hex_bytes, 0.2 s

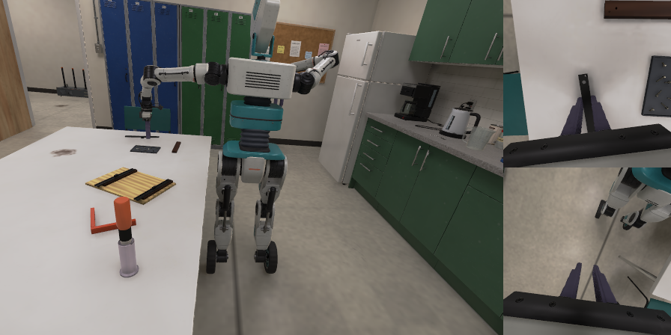R 213 325 1788, 0 100 0, -95 0 -32, 27. L -619 556 1636, 0 100 0, 26 0 -97, 20. Base. Camera 578, 4 40 92, 99 -11 0

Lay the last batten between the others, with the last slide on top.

800800800800800800C908167FC6AF800800800FFD800800800
